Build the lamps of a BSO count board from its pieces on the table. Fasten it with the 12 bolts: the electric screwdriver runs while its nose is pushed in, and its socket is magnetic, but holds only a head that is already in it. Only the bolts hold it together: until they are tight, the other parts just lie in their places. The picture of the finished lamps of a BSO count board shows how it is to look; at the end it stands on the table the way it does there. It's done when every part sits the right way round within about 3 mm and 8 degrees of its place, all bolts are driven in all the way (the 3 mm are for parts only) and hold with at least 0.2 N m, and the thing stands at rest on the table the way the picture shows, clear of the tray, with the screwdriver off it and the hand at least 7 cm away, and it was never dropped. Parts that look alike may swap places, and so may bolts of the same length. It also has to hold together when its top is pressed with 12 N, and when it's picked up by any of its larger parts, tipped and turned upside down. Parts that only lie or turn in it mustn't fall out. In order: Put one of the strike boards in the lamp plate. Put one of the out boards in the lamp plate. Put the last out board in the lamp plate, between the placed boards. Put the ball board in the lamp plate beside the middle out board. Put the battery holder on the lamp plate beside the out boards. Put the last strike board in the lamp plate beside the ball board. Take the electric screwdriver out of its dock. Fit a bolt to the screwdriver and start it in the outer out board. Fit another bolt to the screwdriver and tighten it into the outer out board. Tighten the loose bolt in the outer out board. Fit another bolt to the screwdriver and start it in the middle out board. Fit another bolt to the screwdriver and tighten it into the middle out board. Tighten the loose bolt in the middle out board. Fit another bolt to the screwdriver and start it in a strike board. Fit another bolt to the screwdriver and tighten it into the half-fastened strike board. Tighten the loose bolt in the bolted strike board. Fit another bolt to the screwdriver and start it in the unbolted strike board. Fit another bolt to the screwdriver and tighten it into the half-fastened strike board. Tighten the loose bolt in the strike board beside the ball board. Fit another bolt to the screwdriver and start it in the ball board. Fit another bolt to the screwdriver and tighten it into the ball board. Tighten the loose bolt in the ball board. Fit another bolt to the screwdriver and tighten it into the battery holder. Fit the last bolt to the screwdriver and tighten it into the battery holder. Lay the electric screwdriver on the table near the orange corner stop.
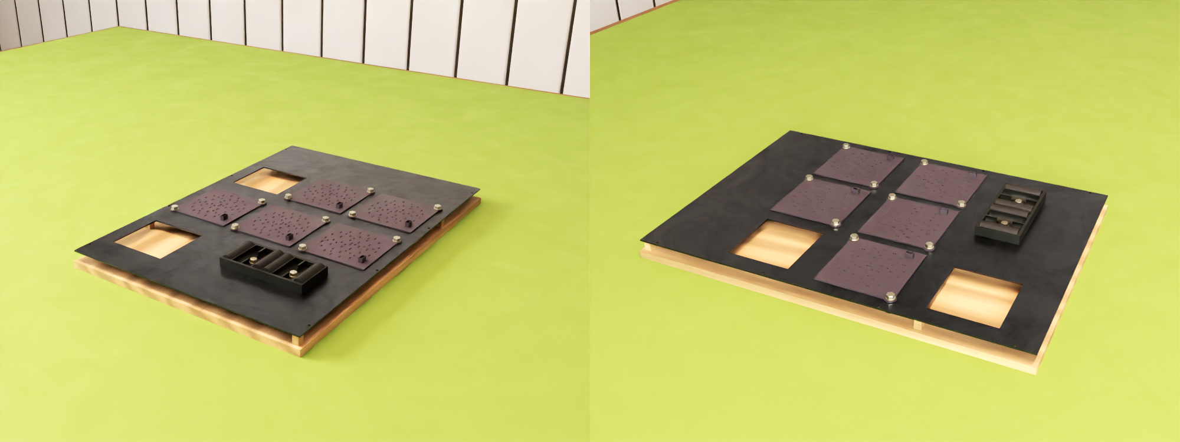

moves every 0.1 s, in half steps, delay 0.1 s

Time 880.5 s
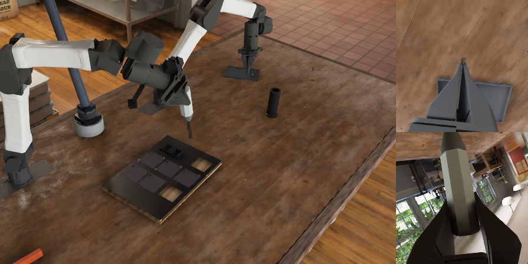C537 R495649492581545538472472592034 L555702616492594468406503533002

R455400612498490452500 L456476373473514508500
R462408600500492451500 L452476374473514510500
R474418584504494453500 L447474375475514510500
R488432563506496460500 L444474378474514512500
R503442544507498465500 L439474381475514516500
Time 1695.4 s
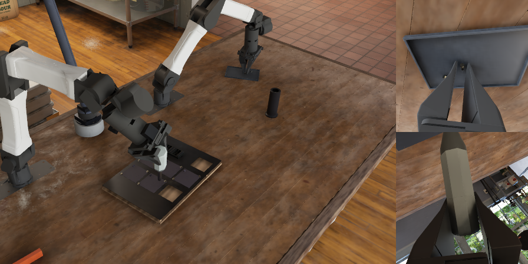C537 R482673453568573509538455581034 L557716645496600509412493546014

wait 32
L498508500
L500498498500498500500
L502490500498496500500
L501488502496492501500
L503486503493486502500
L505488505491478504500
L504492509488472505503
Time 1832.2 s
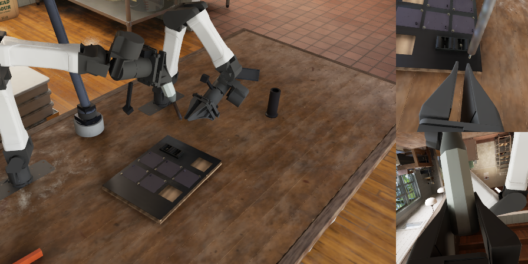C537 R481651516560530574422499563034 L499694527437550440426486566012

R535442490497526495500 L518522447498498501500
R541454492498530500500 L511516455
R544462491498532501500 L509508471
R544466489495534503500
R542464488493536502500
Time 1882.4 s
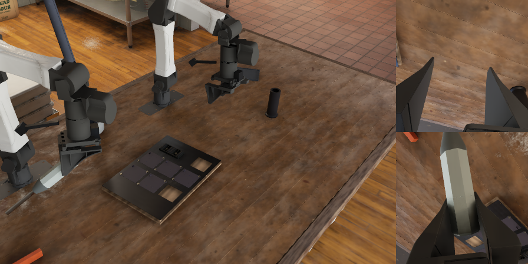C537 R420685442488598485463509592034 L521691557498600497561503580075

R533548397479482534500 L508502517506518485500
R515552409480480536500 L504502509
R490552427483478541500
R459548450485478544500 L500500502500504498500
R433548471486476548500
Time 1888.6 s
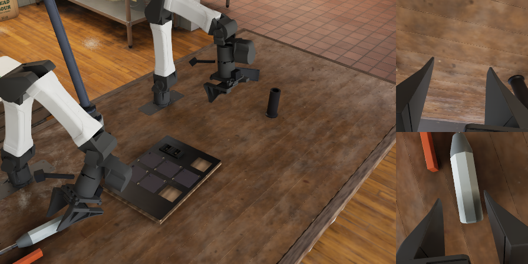C537 R411707429454582466437497578060 L522691559502600499565499576075

R508424510500510492500
R502430507501518488500
R499442504501526482515
R500460502499532479500
R500474500498536475500
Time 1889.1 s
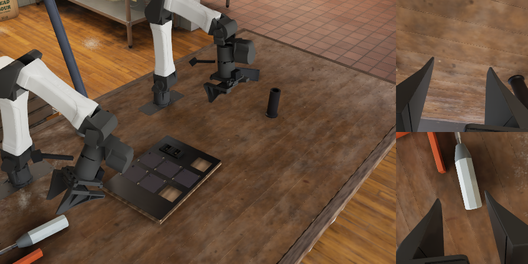C537 R412694431456585471446501584075 L522691559502600499565499576075

R502486499499538473500
R504492499497540470500
R504494499497540470500
R506494500497540470500
R507492498499540471500
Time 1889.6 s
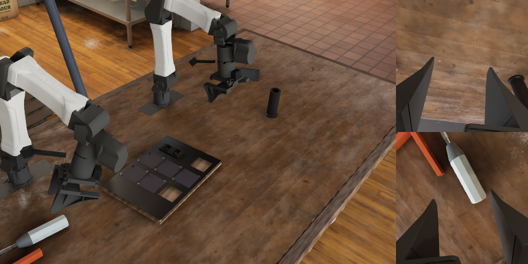C537 R412693431465592481472509595075 L522691559502600499565499576075

R507492498499540473500
R507492498499540473500
R507492498499540473500
R507492498497540472500
R505492497498540475500
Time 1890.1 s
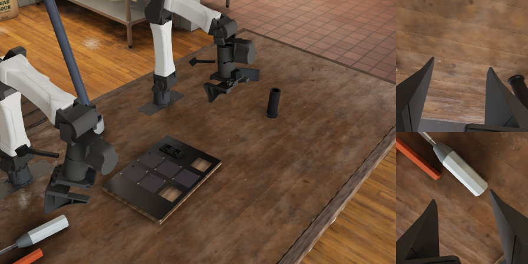C537 R412692431477597491505511599075 L522691559502600499565499576075

R502496500500540475500
R499500504502540478500
R500498502500538477500
R500500502500538477500
R500500502502538478500
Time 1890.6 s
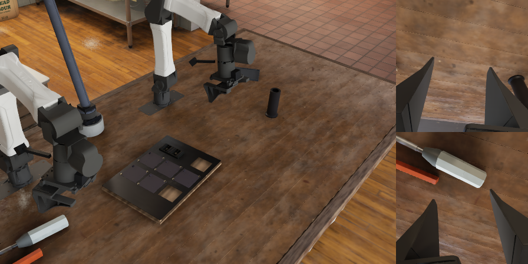C537 R413692431490599495531508595075 L522691559502600499565499576075

R500500502502538478500
R500498500502538476500
R500496500502536478500
R500496500502534478500
R500498500501530482500
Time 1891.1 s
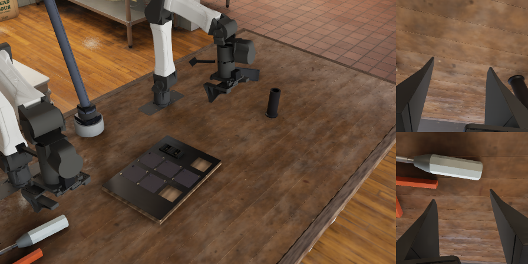C537 R413692431504600497555500583075 L522691559502600499565499576075

R500498500502524486500
R500500500501516490500
R500500500
hold
hold
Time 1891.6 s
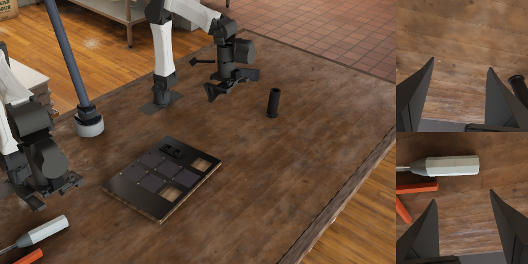C537 R413692431511599497565495575075 L522691559502600499565499576075

hold
hold
hold
hold
hold
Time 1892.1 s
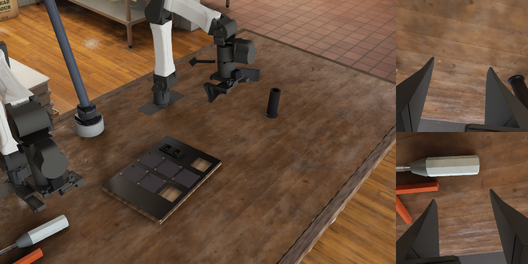C537 R413692431511599497565495575075 L522691559502600499565499576075

hold
hold
hold
hold
hold
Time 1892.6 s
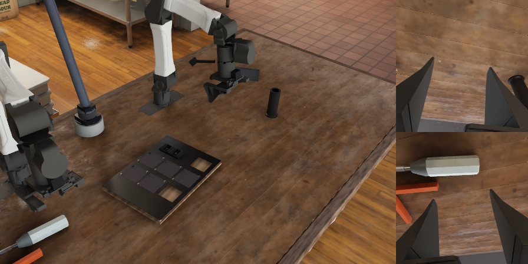C537 R413692431511599497565495575075 L522691559502600499565499576075

done
